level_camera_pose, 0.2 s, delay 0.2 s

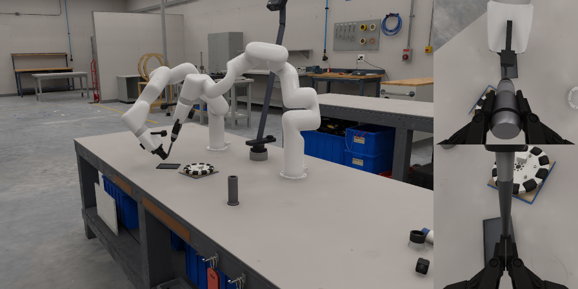R -289 510 1893, 63 78 -1, -27 21 -94, 2. L -202 358 1835, -35 89 29, 21 -23 95, 34. Camera 1344, -1 24 97, 100 2 0
R428627723563578499473521406002 L450590709465589529521477595034

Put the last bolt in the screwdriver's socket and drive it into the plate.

R428627723563578499473521406012 L449590709465589529521477595000
